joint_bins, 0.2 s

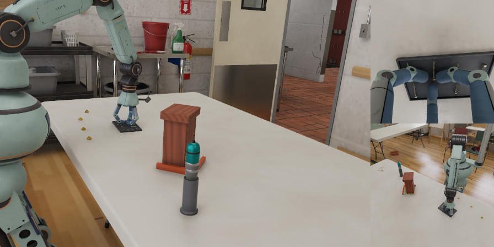R joints -20 58 93 0 28 150, 476 189 5, -6 0 -100, -64 -77 3, 15, tips 0 -16 133, 13 8 132, -13 8 132. Torso joints 321. Base. Camera -101 -1245 494, 50 81 -29, 86 -51 6

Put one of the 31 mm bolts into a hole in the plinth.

128 130 125 132 130 133 28 128 128 128 128 128 128 128 128 128 128 128 128 128
